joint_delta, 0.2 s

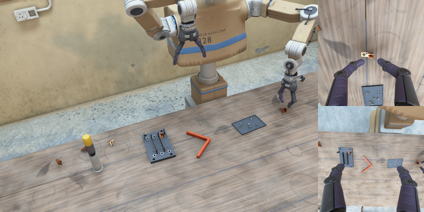R joints 144 32 -97 123 -83 49 92, 273 -214 388, 0 0 -100, 0 100 0, 126, tips 0 -74 146, 0 74 147. L joints 93 31 -116 94 -63 -1 -24, 407 259 62, 3 -1 -100, 100 6 3, 32, tips 0 24 146, 0 -24 147. Torso joints 505. Base. Camera 1374 -617 1025, -78 16 -61, 29 95 -12

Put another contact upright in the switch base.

R509498500491493510490500 L498484492473497523456501i500500500 T494 B500500500
